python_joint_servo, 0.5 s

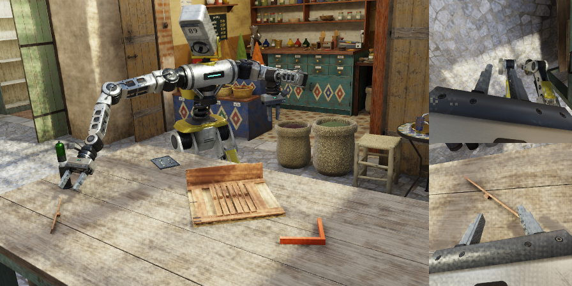R joints 45 88 -84 61 -152 18 96, 360 -807 67, 47 -67 -58, -82 -57 0, 64. L joints 66 56 -65 131 83 -102 -120, 332 198 152, 1 0 -100, -19 -98 0, 32. Torso joints 372. Base. Camera 1932 -1020 677, -84 46 -30, 50 87 -6
right.servo_j([0.782, 1.536, -1.474, 1.068, -2.660, 0.310, 1.668])
right.gripper.move(0.064)
left.servo_j([1.155, 0.976, -1.127, 2.280, 1.450, -1.784, -2.096])
left.gripper.move(0.032)
torso.move(0.372)
base.move(0.000, 0.000, 0.000)

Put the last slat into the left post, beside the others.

right.servo_j([0.746, 1.468, -1.497, 0.894, -2.620, 0.192, 1.654])
